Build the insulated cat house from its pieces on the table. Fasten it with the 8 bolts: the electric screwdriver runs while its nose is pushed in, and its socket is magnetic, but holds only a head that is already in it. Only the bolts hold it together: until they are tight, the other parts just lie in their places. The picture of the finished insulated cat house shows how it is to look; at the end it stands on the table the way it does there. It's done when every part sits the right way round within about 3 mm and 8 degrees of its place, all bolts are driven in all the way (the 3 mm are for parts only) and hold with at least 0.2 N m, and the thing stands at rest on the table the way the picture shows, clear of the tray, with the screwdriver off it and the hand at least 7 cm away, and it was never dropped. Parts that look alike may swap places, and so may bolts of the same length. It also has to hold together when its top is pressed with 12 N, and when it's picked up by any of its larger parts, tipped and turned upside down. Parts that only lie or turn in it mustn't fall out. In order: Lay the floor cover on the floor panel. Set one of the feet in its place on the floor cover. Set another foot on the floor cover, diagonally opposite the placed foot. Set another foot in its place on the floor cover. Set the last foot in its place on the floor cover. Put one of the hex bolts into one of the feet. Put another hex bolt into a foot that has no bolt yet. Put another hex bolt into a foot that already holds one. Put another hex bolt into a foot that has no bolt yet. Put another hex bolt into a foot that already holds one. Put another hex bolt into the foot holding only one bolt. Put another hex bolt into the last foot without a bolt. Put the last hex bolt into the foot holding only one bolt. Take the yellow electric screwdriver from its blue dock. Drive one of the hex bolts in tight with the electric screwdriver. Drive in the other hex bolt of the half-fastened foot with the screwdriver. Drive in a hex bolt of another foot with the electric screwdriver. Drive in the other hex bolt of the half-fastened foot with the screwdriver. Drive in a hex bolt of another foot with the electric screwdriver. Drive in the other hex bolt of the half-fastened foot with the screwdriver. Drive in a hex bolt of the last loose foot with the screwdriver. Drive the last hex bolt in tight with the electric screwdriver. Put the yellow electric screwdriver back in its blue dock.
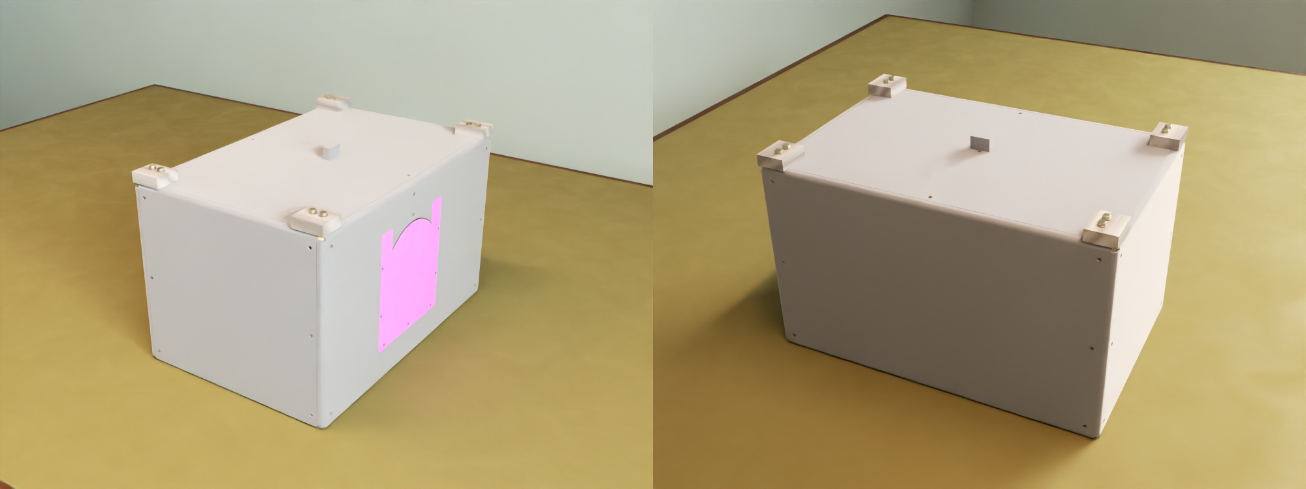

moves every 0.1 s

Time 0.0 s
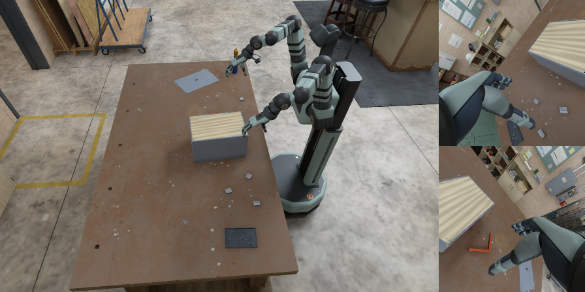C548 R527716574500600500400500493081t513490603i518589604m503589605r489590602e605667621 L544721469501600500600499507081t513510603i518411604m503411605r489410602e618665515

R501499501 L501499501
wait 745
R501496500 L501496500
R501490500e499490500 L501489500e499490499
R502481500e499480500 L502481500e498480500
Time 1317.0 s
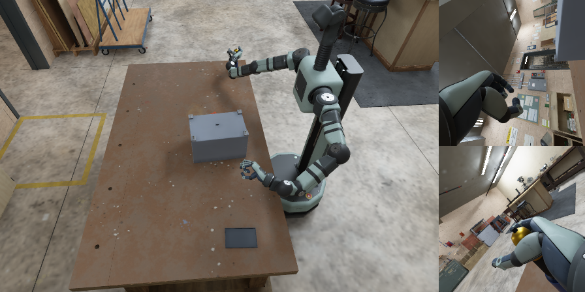C548 R533766736468492594595499532066t513500605i517579606m503578605r490579602e564747641 L526742428406534508518567428006t514474591i515447592m505463562r491466555e630719434

hold
hold
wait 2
R502500501
R502501502
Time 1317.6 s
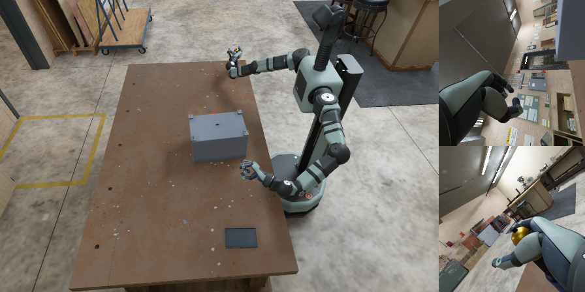C548 R533766736468492594595499532066t513500605i517579606m503578605r490579602e564747641 L526742428406534508518568429006t514474591i515447592m505463562r491466555e630719434

R502501503
R501500504
R500499505
R500499505499499500500
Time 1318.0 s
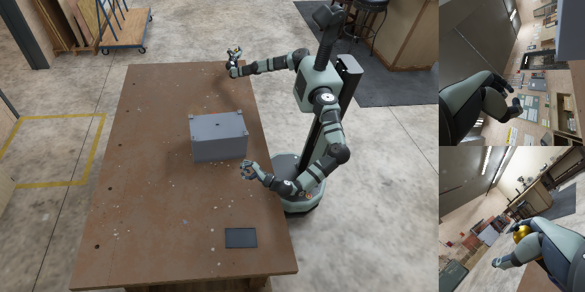C548 R533766737468492594595499532066t513500605i517579606m503578605r490579602e566748643 L526742428406534508518568429006t514474591i515447592m505463562r491466555e630719434

R501500504
R501500503
R501500502
hold
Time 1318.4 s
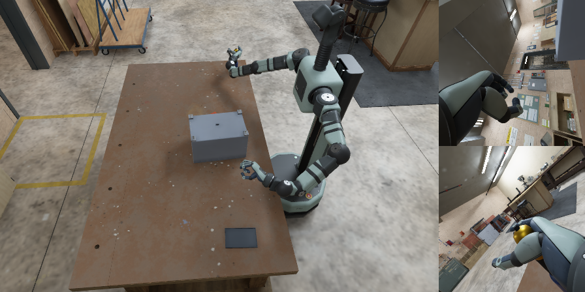C548 R533766738468493594595500533066t513500605i517579606m503578605r490579602e567748644 L526742428406534508518568429006t514474591i515447592m505463562r491466555e630719434

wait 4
Rt500501500i500501500m500499500r500498500
Rt500504500i500497500m500496500r500495500
Rm500495500r500494500
Rt500504500m500495500r500494500
Rt500504500i500497500m500495500r500495500
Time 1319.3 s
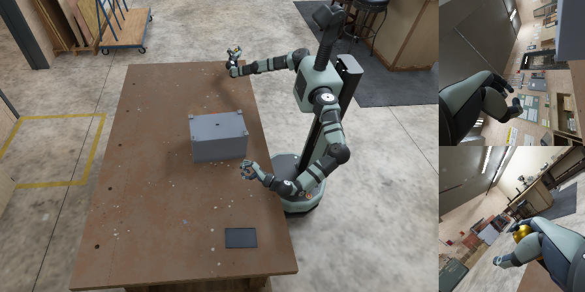C548 R533766738467493594595500533059t513504605i517576606m503574605r490573602e567748644 L526742428406534508518568429006t514474591i515447592m505463562r491466555e630719434

Rt500504500i500497500m500495500r500495500
Rt500504500m500495500r500495500
Rt500504500i501497500m500495500r500495500
Rt500504500i501497500m500495500r500495500
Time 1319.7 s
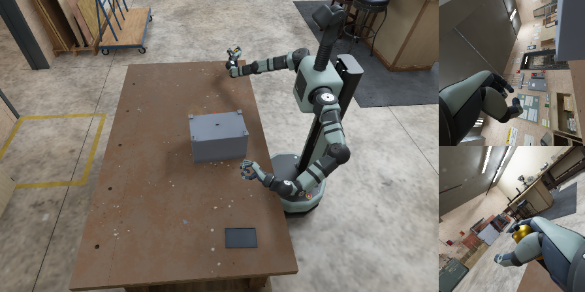C548 R533766738467493594595500533050t513508605i517573606m504568605r490567602e567748644 L526742428406534508518568429006t514474591i515447592m505463562r491466555e630719434

Rt500504500i500497500m500495500r500495500
Rt500504500i500496500m500495500r500495500
Rt500504500i500496500m500495500r500495500
Rt500504500i500496500m500495500r500495500
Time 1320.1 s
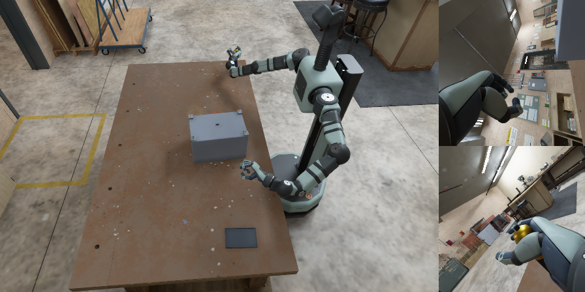C548 R533766738467493594595500533042t513512605i518569606m504563605r490562602e567748644 L526742428406534508518568429006t514474591i515447592m505463562r491466555e630719434

Rt500501500i500495500m500495500r500496500
Rt500499500i500495500m500495500r500496500
Ri500494500m500495500r500496500
Ri500494500m500495500r500496500
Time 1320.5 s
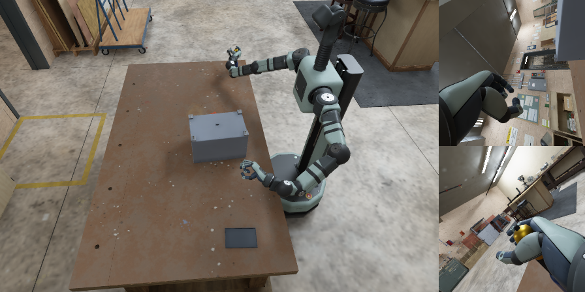C548 R533766738467493594595500533035t513513605i518564606m504557605r490557602e567748644 L526742428406534508518568429006t514474591i515447592m505463562r491466555e630719434

Rt500499500i500493500m500495500r500496500
Ri500493500m500495500r500496500
Ri500493500m500495500r500496500
Ri500493500m500495500r500496500
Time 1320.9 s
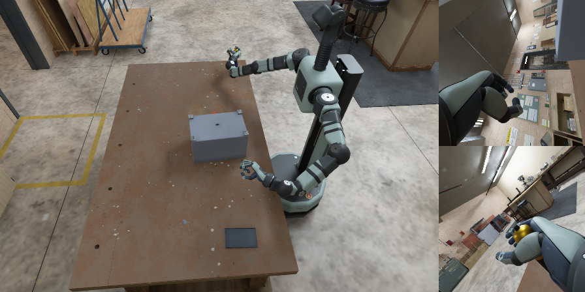C548 R533766738467493594595500533028t513512605i518555606m504550606r490552602e567748644 L526742428406534508518568429006t514474591i515447592m505463562r491466555e630719434

Ri500493500m500494500r500496500
Ri500493500m500494500r500496500
Ri500493500m500495500r500495500
Rt500504500i500494500m500499500r500495500
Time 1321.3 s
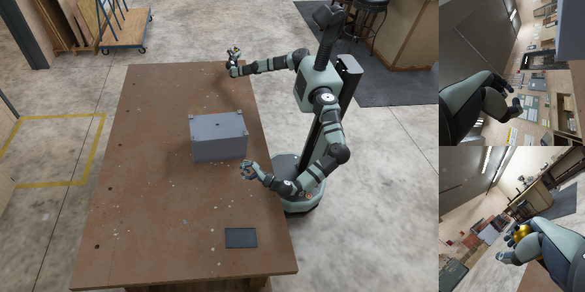C548 R533766738467493594595500533021t513512605i518548606m504544606r490547602e567748644 L526742428406534508518568429006t514474591i515447592m505463562r491466555e630719434

Rt500514498i499493497m500497498r500493500
Rt502528493i499487493m500494496r500494500
Rt504538485i498481488m501490494
Ri498481487
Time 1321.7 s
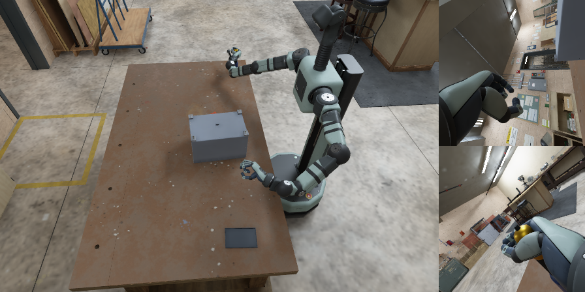C548 R533766738467493594595500533000t513531601i518538603m503537602r490540602e567748644 L526742428406534508518568429006t514474591i515447592m505463562r491466555e630719434

Rt503522491i498482490m501492497r500498500
Rt503517493i497480489
Rt503518492i497478488m501492497
Rt503520491i497476486
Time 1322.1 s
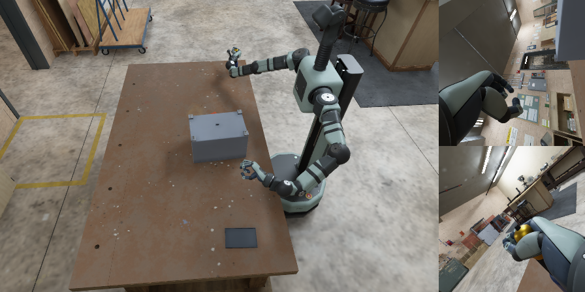C548 R533766738468493594595499532000t513534600i518539604m504534602r490538602e567748644 L526742428406534508518568429006t514474591i515447592m505463562r491466555e630719434

Rm501493496
Ri497479487
hold
hold
Ri496476484
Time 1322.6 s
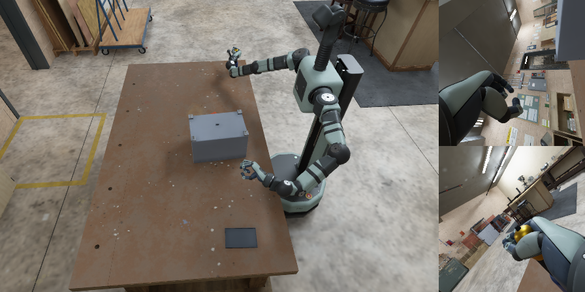C548 R533766738467493594595499533000t512534601i518538604m504533602r490538602e567748644 L526742428406534508518568429006t514474591i515447592m505463562r491466555e630719434

Rt504521489
hold
Rt504521490
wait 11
Ri496476484
hold
hold
hold
hold
Ri496475483
hold
hold
hold
hold
hold
hold
hold
hold
Rt504520491
L501498501
R501495500e504499502 L501494501e498494500
R501488500e504491502 L501487501e497487500
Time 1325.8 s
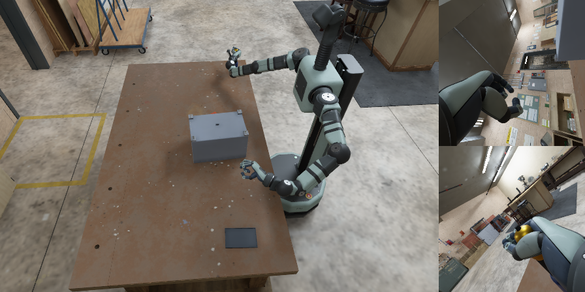C548 R532766738467493594595499533000t512534601i518538604m504533602r490538602e567748644 L526741428406534508518568429006t514474591i515447592m505463562r491466555e630719434

R502479501e502482501 L501479501e497480500
R503473500e501475500 L502474501e498474500
R503468500e501470500 L502469500e498470500
R502466500e501467499 L502466500e498467500
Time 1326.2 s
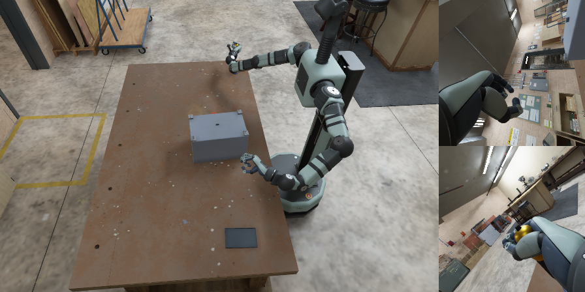C548 R532754738467492594595500533000t512534601i518538604m504533602r490538602e567739645 L526729428406534508518567429006t514474591i515447592m505463562r491466555e630709434

R502465500e502465499 L501466501e498465500
R502467500e504465499 L501467502e498466500
R502469500e505467498 L502470501e499468500
R502474499e506471498 L503474501e501473500
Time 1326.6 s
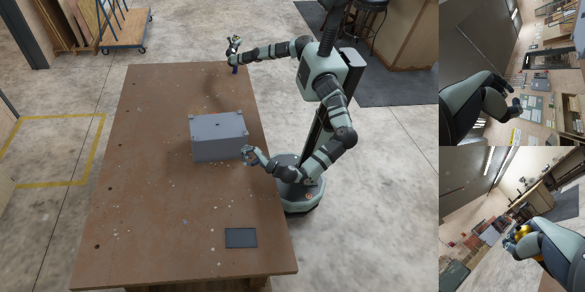C548 R532741739468493594595500533000t512534601i518538604m504533602r490538602e566726645 L526716428406534508519567428006t514474591i515447592m505463562r491466555e629696434

R502480499i496475482e507477498 L503480501e501479500
R502488500e507484498 L502488501
R502495500e506492498 Le500494500
hold
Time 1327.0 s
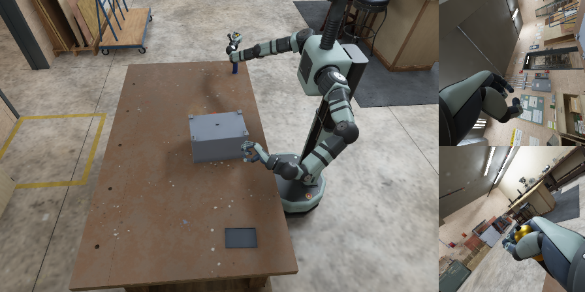C548 R533737738467492594595499533000t512534601i518537603m504533602r490538602e567720645 L526712429406534509518568429006t514474591i515447592m505463562r491466555e627688434

Ri496476483
hold
Rt505520490
hold
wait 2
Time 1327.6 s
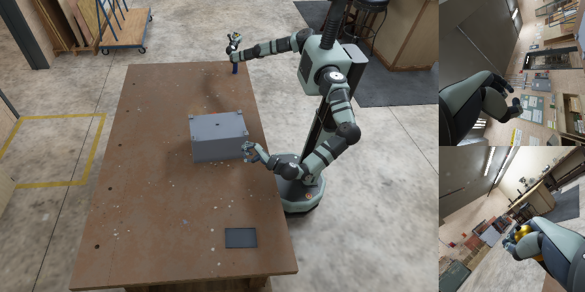C548 R532737738467492594595500533000t512534601i518537603m504533602r490538602e568720645 L526712428406534508518567428006t514474591i515447592m505463562r491466555e630690434

Rt505520491i496475483
hold
hold
Ri496477485
hold
hold
hold
hold
hold
hold
hold
Ri496476484
hold
hold
Rt505520491
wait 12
Ri496476483
hold
Ri495474481
hold
hold
hold
hold
hold
hold
hold
Ri495474481
hold
hold
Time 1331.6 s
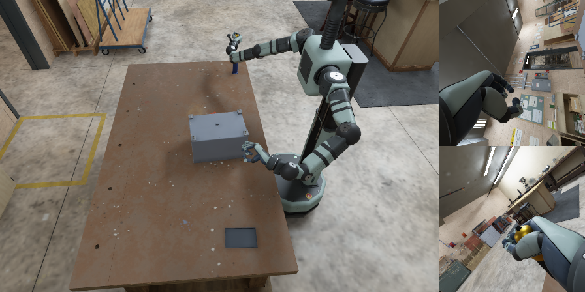C548 R533737738467492594595500533000t512534601i518537604m504533602r490538602e568720645 L526712428406534508518567428006t514474591i515447592m505463562r491466555e630690434

hold
hold
hold
hold
hold
Rt506519491
hold
hold
hold
hold
hold
hold
hold
hold
hold
hold
Ri495473480
hold
hold
hold
Rt506519492
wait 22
Rt507520491
hold
hold
hold
hold
hold
hold
hold
hold
hold
hold
Ri495473479
hold
hold
hold
hold
hold
hold
hold
hold
hold
hold
hold
hold
hold
hold
R502497500
R502493501
R502489502499498500500
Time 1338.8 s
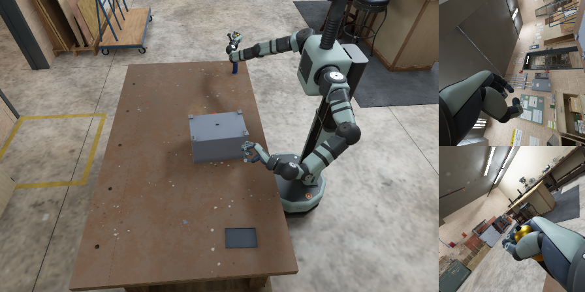C548 R533735739467492594594499533000t512534601i518536603m504533602r490538602e567719645 L526712428406534508518567428006t514474591i515447592m505463562r491466555e630690434

R502483504500495500500
R502479506500491500500
R502475508500488499500
R502474510499485499500
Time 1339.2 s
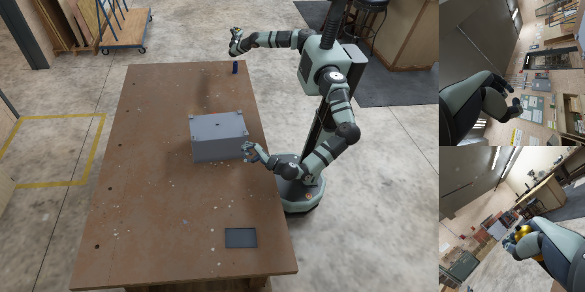C548 R532728741457492590590499543000t512534601i518536603m504533602r490538602e560701644 L526712428406534508518567428006t514474591i515447592m505463562r491466555e630690434

R504472513499483500500
R506471515499482500500
R506472513499482500500
R505472511499482500500 L502499501
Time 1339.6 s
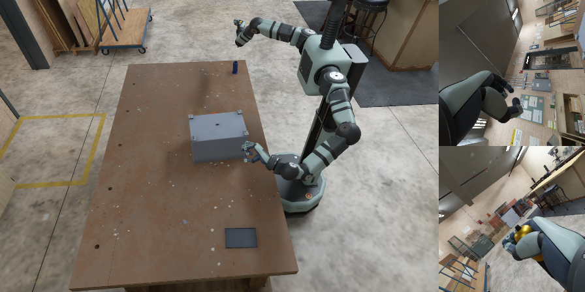C548 R533716746433493574574499567000t512534601i518536603m504533602r490538602e560681647 L526712428406534508518567428006t514474591i515447592m505463562r491466555e630690434

R505474509499483500500
R506477507500485500500
R506482504500488500500e509478507
R504487503500491499500
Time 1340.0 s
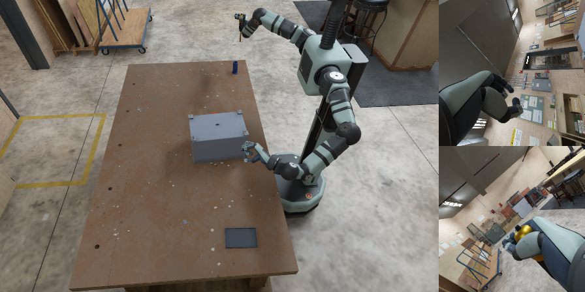C548 R534708748420493560560500580000t512534601i518536603m504533602r490538602e563669650 L526712428406534508518567428006t514474591i515447592m505463562r491466555e630690434

R502492502499494499500
R501496501
hold
Rt508520491
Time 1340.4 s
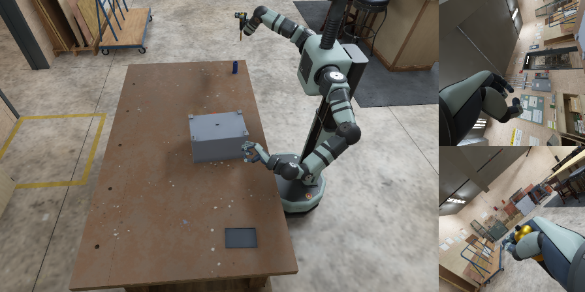C548 R534706749418494556557500582000t512534601i518536603m504533602r490538602e565666651 L526712428406534508518567428006t514474591i515447592m505463562r491466555e630690434

hold
Ri495473479
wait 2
B500506502
B501516504
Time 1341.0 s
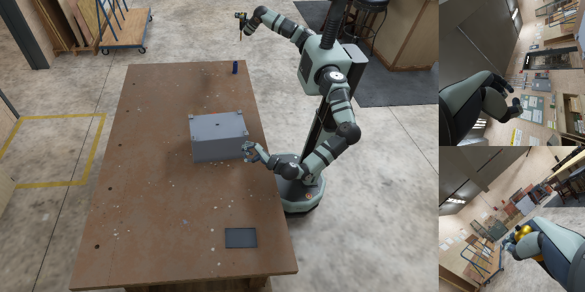C548 R534706749418494557557500582000t512534601i518536603m504533602r490538602e564666650 L526712428406534508518567428006t514474591i515447592m505463562r491466555e630690434

B502528508
R502494493501500500500 B503538511
B503548514
B503555515
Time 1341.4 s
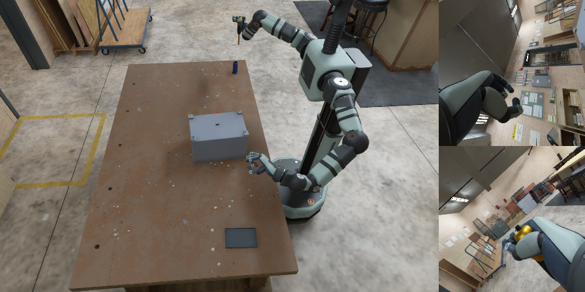C548 R530707734416494554554499584000t512534601i518536603m504533602r490538602e562666632 L530712414406534506520567429006t514474591i515447592m505463562r491466555e634690418

B503559517
B504562518
B504562518
B504560517
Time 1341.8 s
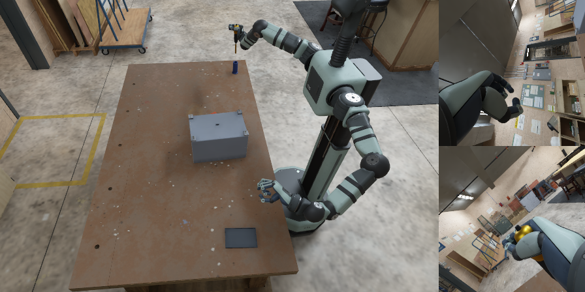C548 R522706702414494550550499586000t512534601i518536603m504533602r490538602e559666603 L538712382406534501523567430006t514474591i515447592m505463562r491466555e642690392

B503556516
R501499500 B503550514
B502542512
B502531509
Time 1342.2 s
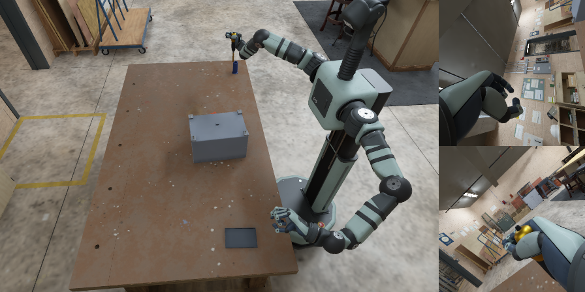C548 R517706673412494546546499589000t512534601i518536603m504533602r490538602e558666578 L547713354406534497527568431006t514474591i515447592m505463562r491466555e650689371

B501520506
B501509502
B501507502
B503514504
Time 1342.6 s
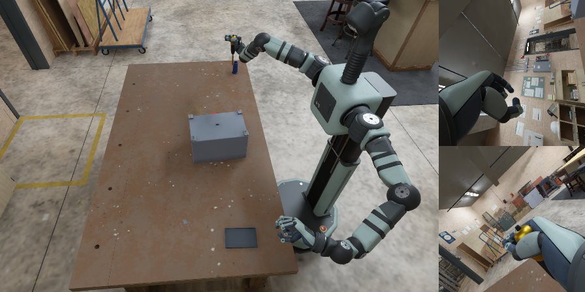C548 R515706664411494545545499589000t512534601i518536603m504533602r490538602e558667571 L550712345406534496527568432006t514474591i515447592m505463562r491466555e652689365

B505526507
B508537510
B509548513
B511555516
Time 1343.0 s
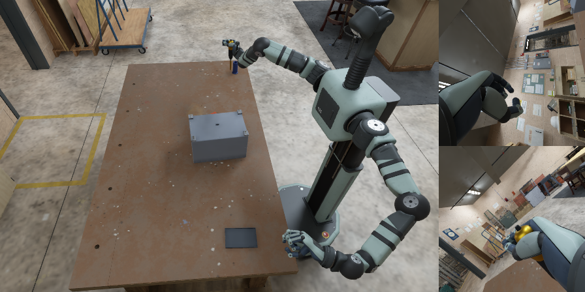C548 R510706646410494542542499591000t512534601i518536603m504533602r490538602e556666553 L555712329406534493530567432006t514474591i515447592m505463562r491466555e655690351

B511560517
B511561517
B511562517
B512560517
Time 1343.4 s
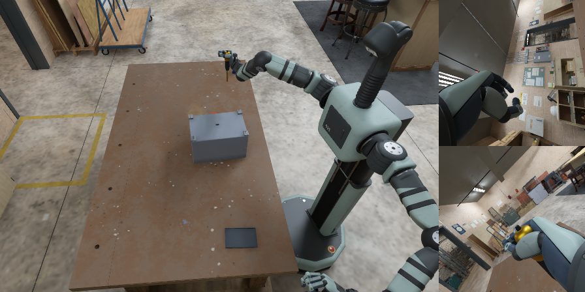C548 R504706612408494538538499592000t512534601i518536603m504533602r490538602e554666523 L564712298407534488533567434006t514474591i515447592m505463562r491466555e664690325

B511556516
B510550514
B508544512
B506534509
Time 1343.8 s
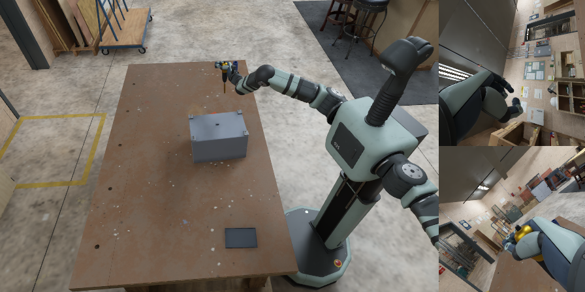C548 R500706583406494534534499594000t512534601i518536603m504533602r490538602e554666497 L573713271407534485536568436006t514474591i515447592m505463562r491466555e672690304

B504522506
B502511503
hold
hold
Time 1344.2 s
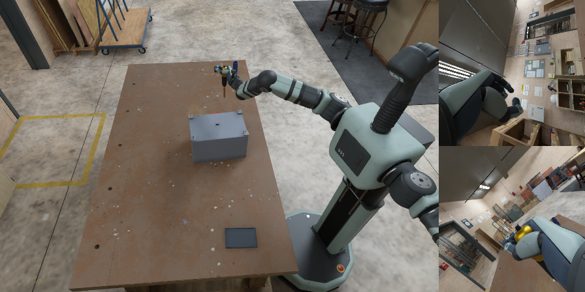C548 R500706575406494533533499594000t512534601i518536603m504533602r490538602e554667490 L576713264407534484536568436006t514474591i515447592m505463562r491466555e674689298

Rt509520491
hold
hold
hold
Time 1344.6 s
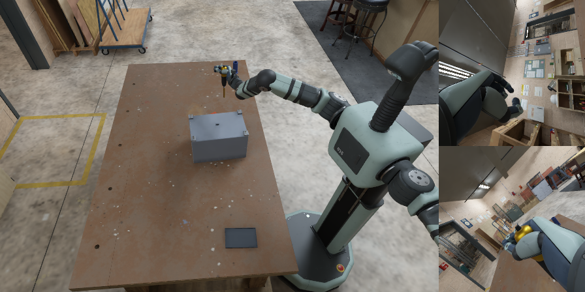C548 R499706576406494533533499594000t512534601i518536603m504533602r490538602e554666490 L576712265407534483536567436006t514474591i515447592m505463562r491466555e674690298

hold
hold
hold
hold
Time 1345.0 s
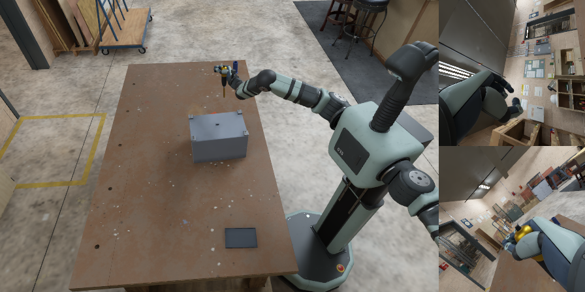C548 R499706576406494533533499594000t512534601i518536603m504533602r490538602e554666490 L576712265407534483536567436006t514474591i515447592m505463562r491466555e674690298

hold
hold
R502498500
R503497500500498500500i495472478
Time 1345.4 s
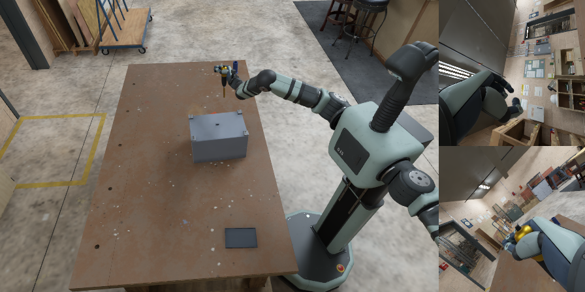C548 R499706576406494533533499594000t512534601i518536603m504533602r490538602e554666490 L576712265407534483536567436006t514474591i515447592m505463562r491466555e674690298

R504494499500494500500
R508491497499490499500
R513488493499487499500e506482499
R520489487499486499500
